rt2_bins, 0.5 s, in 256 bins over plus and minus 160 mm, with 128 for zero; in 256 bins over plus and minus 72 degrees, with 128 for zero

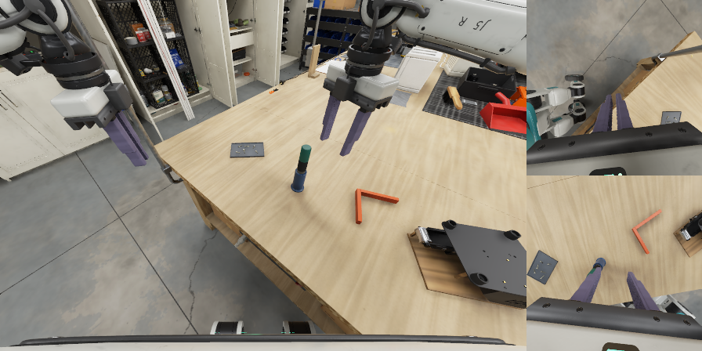R 513 -186 231, 0 0 -100, -87 -48 0, 62. L 454 288 232, -1 0 -100, 98 18 -1, 10. Base. Head 0 48. Camera 149 0 510, 67 0 -74, 0 -100 0

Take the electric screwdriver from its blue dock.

0 152 170 122 128 128 126 132 128 128 128 128 128 128 236 128 128 128 128 128
